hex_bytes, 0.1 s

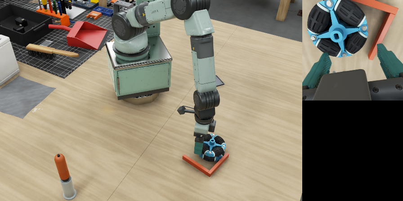R 192 1009 898, 0 100 0, -28 0 -96, 94. Camera 1082, 0 66 75, 100 0 0

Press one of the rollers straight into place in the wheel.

800800800800800800000
